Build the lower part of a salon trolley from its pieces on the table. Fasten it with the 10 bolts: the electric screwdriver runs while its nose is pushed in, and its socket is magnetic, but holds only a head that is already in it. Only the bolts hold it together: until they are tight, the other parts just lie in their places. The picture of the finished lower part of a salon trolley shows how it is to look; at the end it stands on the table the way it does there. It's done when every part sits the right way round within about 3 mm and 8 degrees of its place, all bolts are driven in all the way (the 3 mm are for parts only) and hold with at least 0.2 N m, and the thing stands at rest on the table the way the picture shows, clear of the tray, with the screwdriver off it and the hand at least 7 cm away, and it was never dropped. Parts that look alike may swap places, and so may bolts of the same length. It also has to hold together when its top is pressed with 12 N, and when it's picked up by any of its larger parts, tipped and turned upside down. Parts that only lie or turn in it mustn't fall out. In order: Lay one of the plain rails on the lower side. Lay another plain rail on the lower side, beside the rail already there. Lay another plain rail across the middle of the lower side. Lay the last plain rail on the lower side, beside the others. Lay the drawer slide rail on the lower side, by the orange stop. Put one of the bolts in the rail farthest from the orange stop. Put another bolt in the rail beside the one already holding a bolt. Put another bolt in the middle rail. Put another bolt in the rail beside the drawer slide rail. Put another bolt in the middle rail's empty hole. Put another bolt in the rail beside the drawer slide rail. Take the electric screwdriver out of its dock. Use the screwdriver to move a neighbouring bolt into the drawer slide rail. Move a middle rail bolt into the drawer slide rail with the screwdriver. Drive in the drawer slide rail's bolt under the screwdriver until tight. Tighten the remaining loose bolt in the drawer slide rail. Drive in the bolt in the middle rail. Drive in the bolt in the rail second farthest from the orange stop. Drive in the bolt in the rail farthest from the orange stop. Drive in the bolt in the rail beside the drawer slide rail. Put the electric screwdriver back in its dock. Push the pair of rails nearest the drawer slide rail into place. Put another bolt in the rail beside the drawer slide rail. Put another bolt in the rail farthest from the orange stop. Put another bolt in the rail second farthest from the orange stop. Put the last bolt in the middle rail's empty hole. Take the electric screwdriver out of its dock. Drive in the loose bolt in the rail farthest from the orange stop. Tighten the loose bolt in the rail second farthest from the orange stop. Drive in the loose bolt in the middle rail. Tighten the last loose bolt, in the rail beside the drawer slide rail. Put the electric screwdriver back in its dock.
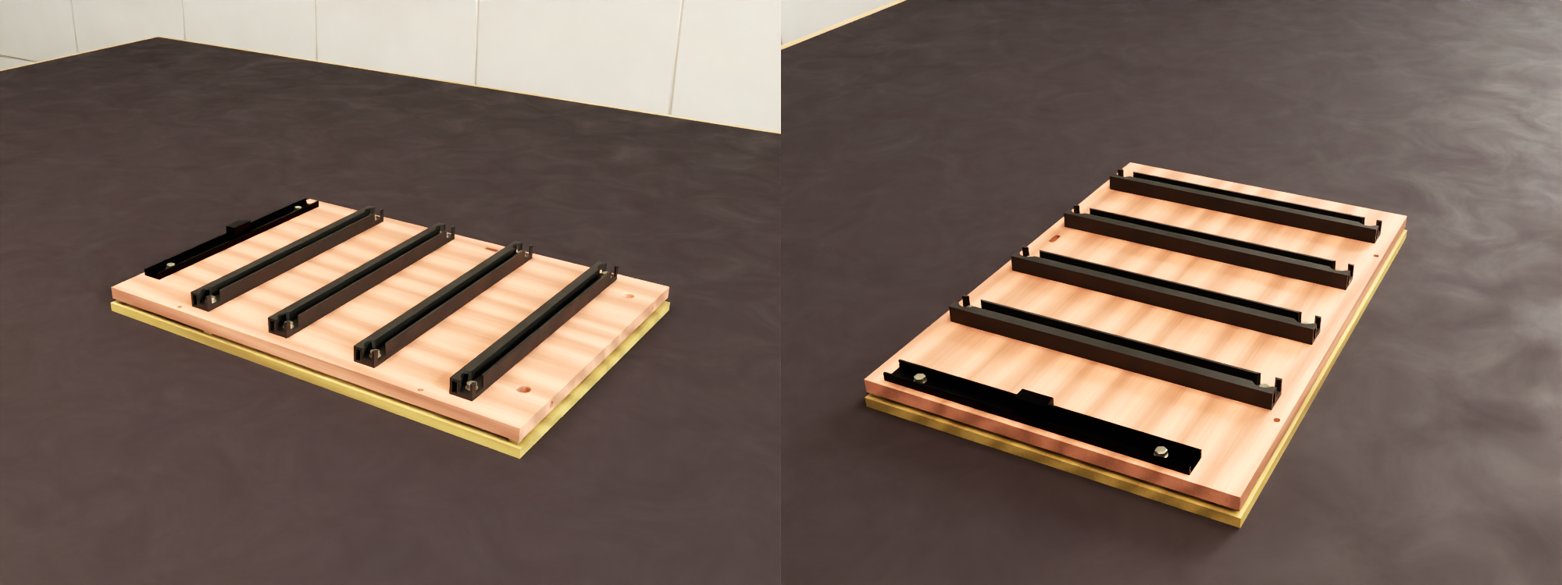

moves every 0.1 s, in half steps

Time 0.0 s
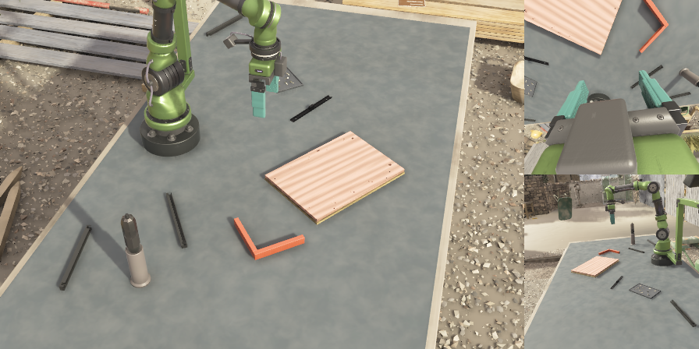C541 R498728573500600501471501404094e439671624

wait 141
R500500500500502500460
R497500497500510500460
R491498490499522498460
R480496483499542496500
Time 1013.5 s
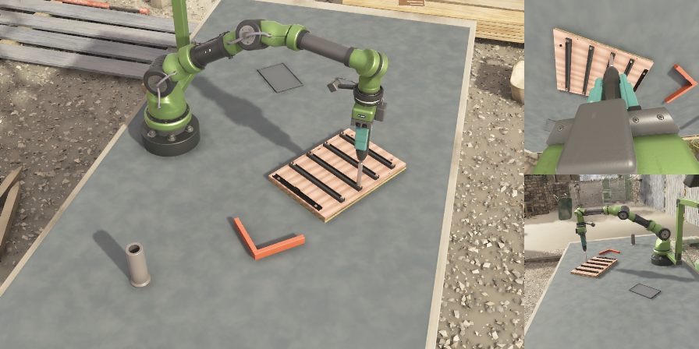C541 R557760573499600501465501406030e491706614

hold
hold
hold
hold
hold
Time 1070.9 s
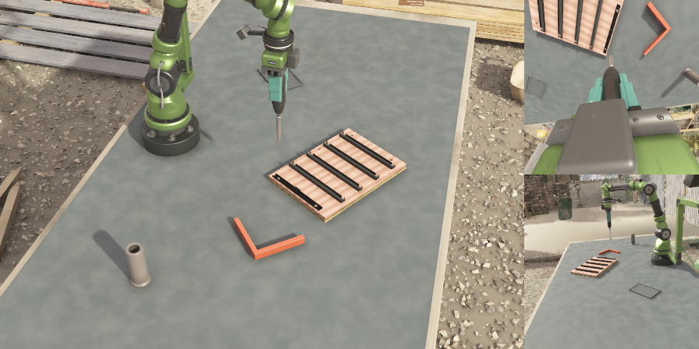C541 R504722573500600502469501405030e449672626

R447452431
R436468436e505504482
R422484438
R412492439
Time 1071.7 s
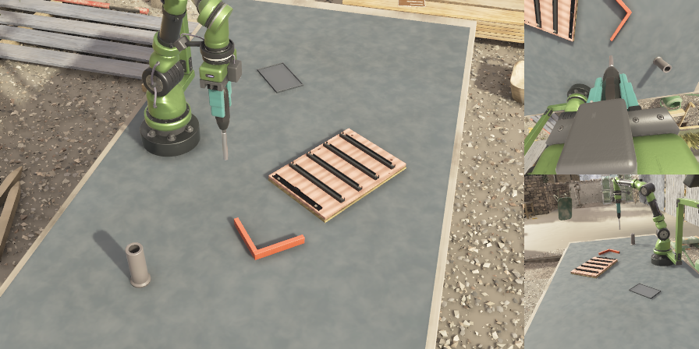C541 R472714546500600501470501405030e448673617

R410506433
R413512428
R419520427
R423526426
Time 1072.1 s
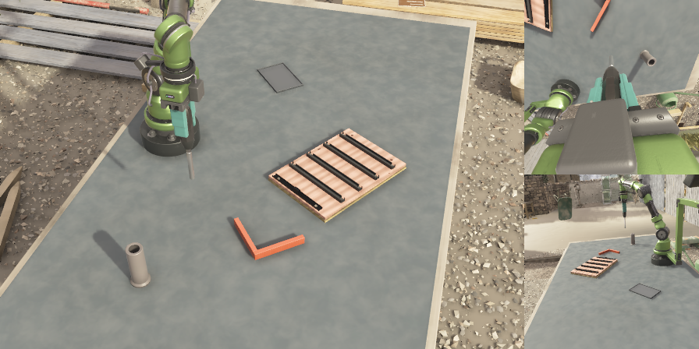C541 R453717531500600501470501404030e448677605

R426528424
R426530424
R427530426
R428532428
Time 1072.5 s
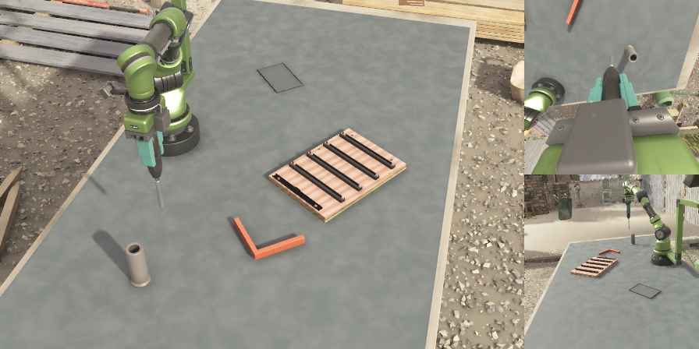C541 R438723515500600501471501404030e445685589

R431536431
R439540439
R459544456e483546453
R479550471
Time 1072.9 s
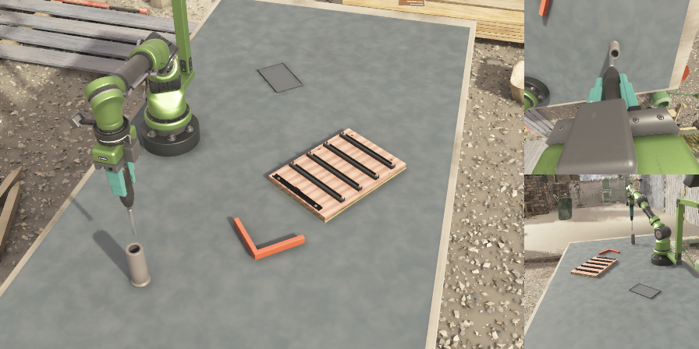C541 R425732502500600501470501404030e438696575

R495550485
R501548496
R504548499
R502548499
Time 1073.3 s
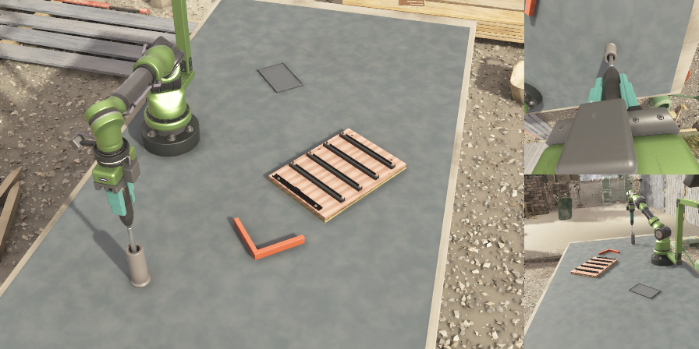C541 R424743500500600501471501404030e441697575

R502552499e521506500
R500552500
R500540500
R499526503
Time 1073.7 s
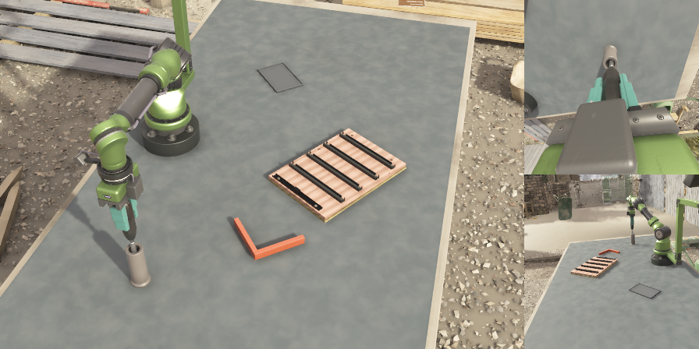C541 R424753500500600501470501405030e445698575

hold
hold
R500498500
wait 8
R500500500
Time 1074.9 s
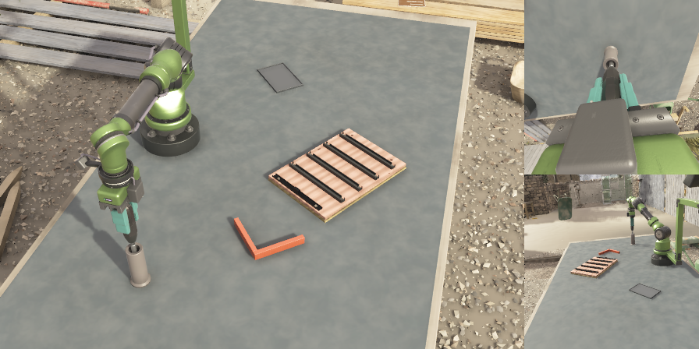C541 R424755500500600501470501404030e445698575

R500506500
R500514500
R501524502
R501528502
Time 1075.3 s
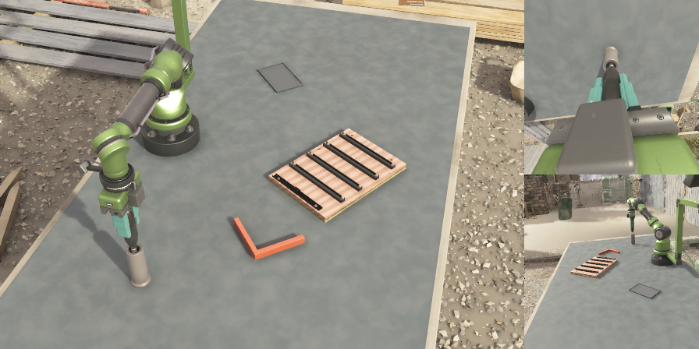C541 R424759501500600501470501405030e446699575

R500524500
R500518500
R501516502
R501514502
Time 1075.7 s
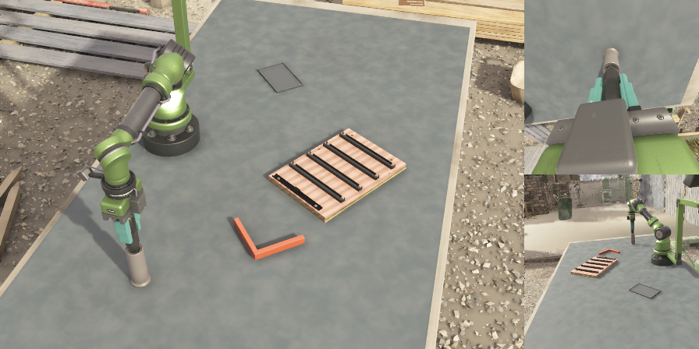C541 R424763501500600501470501404030e447699575

R501512502
R503506501
R502502499
hold
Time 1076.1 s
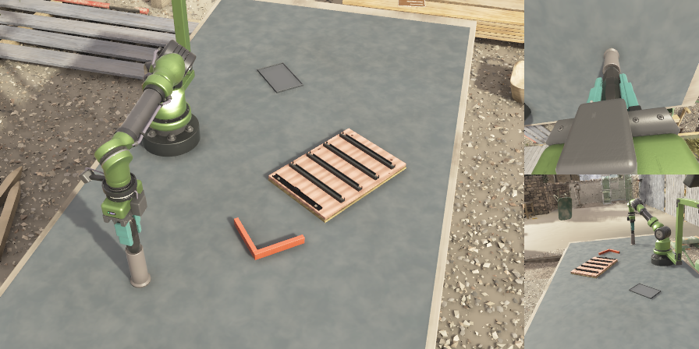C541 R424765501500600501470501405030e447700574

R502500499500498500500
hold
R502500499500500500522
hold
hold
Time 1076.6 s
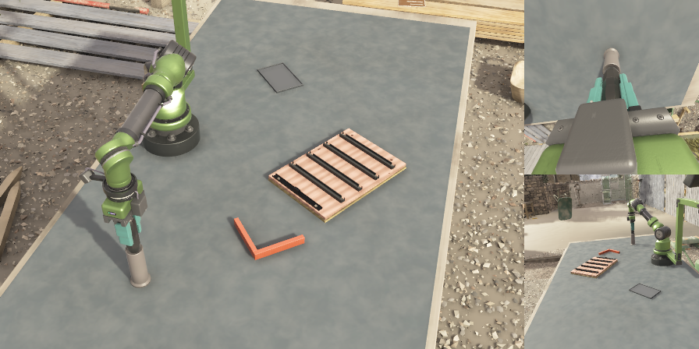C541 R424765501499600501471501404030e447700574

hold
hold
hold
hold
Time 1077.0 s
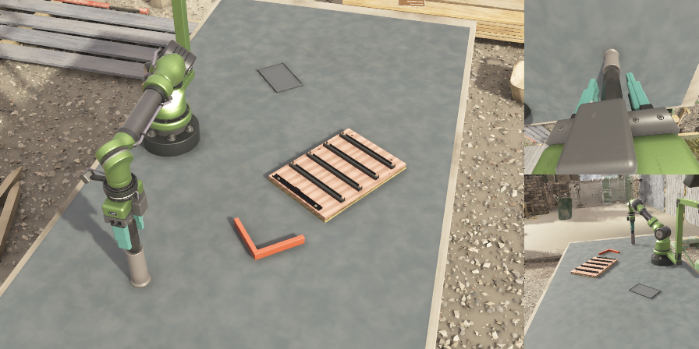C541 R424765501500600501471501404052e447700574

R498496501
R498492501
R500478500
R500464500
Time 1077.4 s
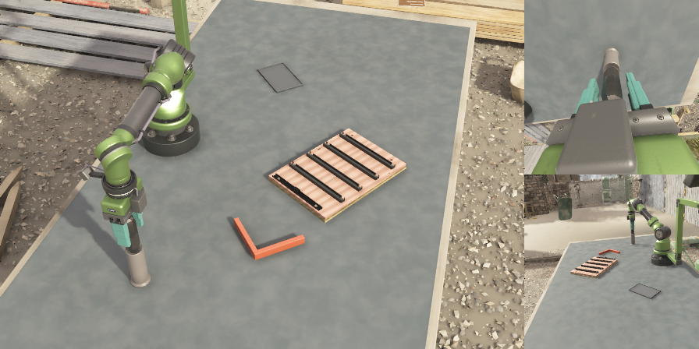C541 R424761501500600501471501404052e447699575

R500448500
R498436501
R500428500
R502424499
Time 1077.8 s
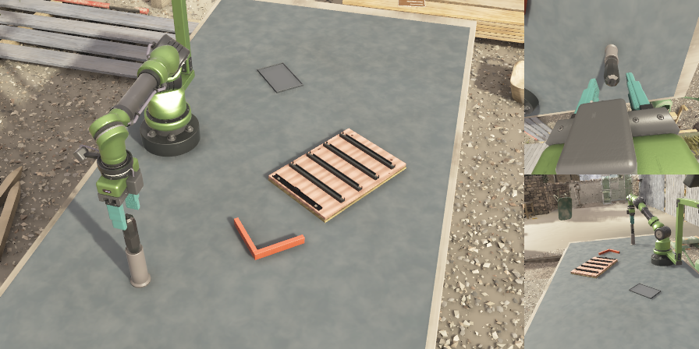C541 R424748501500600501471501404052e444697576

R502426499
R500432500
R500448500
R500466500
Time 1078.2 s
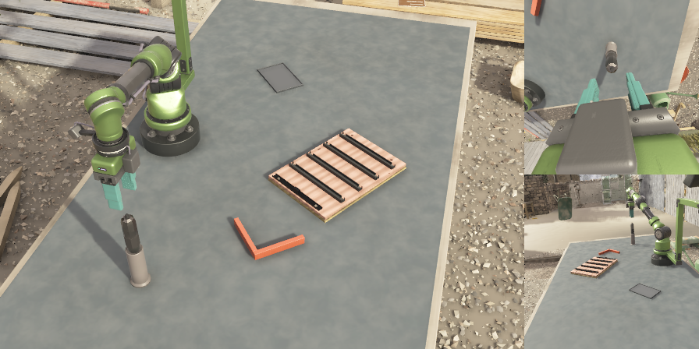C541 R424735501500600501471500404052e439697574

R500484500
hold
hold
R500500500
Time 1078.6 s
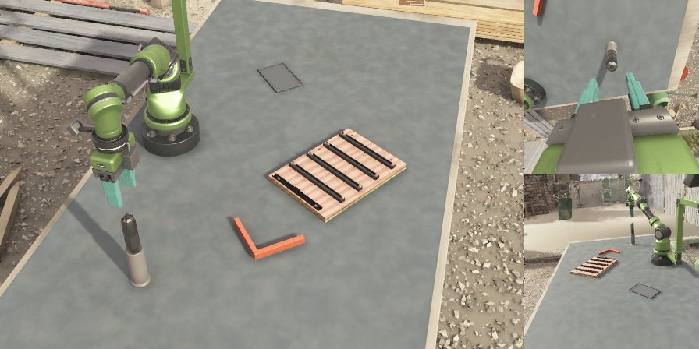C541 R425733501500600501471501404052e438698574

hold
hold
hold
hold
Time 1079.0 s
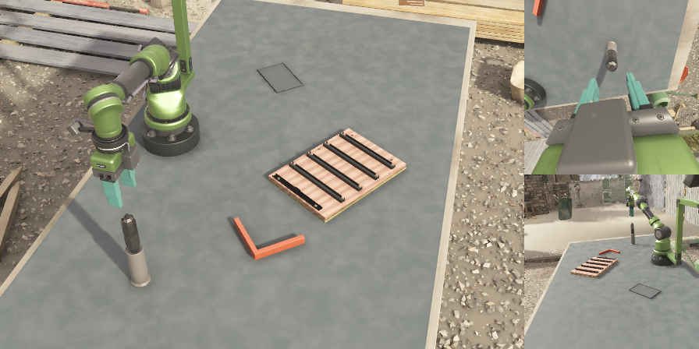C541 R425733501500600501471501404052e438698574

hold
hold
hold
hold
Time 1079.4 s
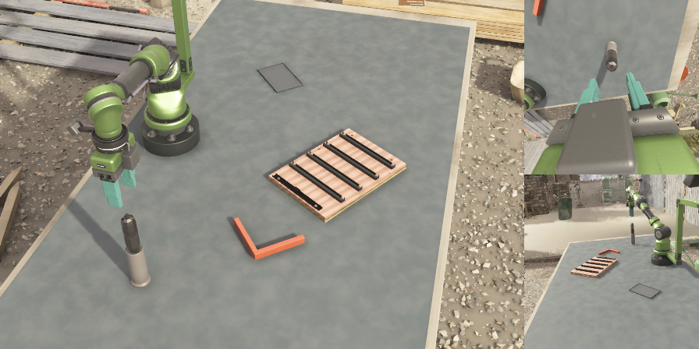C541 R425733501500600501471501404052e438698574

done
